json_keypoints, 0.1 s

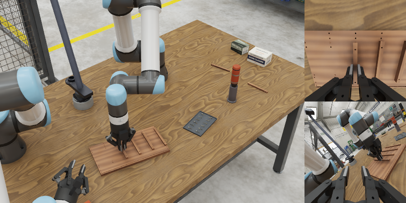R 480 -302 161, -66 75 7, 59 57 -58, 30. L 402 -54 48, 0 0 -100, 27 96 0, 8. Camera 1312 -627 1140, -60 49 -63, 65 76 -2
{"right": {"points": [559.4, -392.2, 152.2, 465.7, -316.6, 175.4, 495.2, -287.9, 146.3]}, "left": {"points": [402.0, -54.7, 167.9, 406.2, -40.8, 48.0, 398.6, -67.9, 47.9]}}

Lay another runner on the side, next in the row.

{"left": {"points": [400.9, -54.9, 166.9, 404.2, -44.8, 46.9, 398.7, -64.1, 46.8]}}
